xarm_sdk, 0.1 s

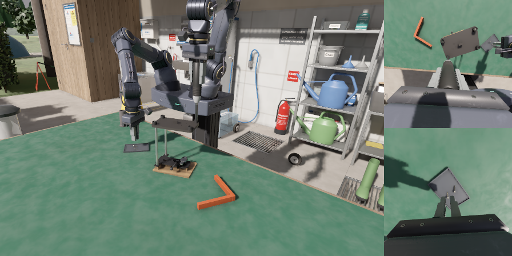R 484 82 53, -1 0 -100, 94 33 -1, 11. L 418 395 359, -1 -1 -100, 1 -100 1, 33. Base. Camera 1046 920 501, -70 -61 -37, -66 75 3
right.set_servo_cartesian([483.7, 81.7, 53.1, -179.5, 0.1, 109.4])
right.set_gripper_position(83)
left.set_servo_cartesian([417.9, 394.8, 359.4, 179.6, 0.6, 0.4])
left.set_gripper_position(252)
base.move(0.0, 0.0, 0.0)

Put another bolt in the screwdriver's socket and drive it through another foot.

right.set_servo_cartesian([483.8, 82.0, 53.0, -179.5, 0.1, 109.4])
left.set_servo_cartesian([418.1, 395.1, 354.5, 179.8, 0.7, 0.2])
left.set_gripper_position(1)
base.move(0.0, -0.1, 0.0)
